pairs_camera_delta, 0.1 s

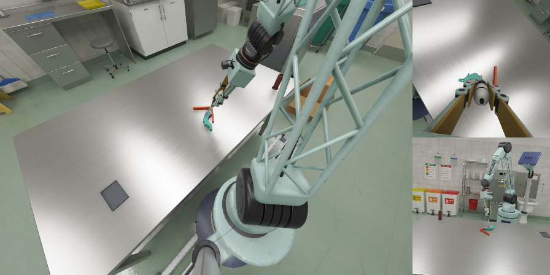R 59 -202 731, -39 39 83, -2 -91 41, 34. Base. Head -30 56. Camera 666, 0 -56 -83

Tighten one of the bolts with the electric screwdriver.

position x=+0 y=+0 z=-1 grip=-34 | base forward=+0 left=+0 turn_left=+0.0
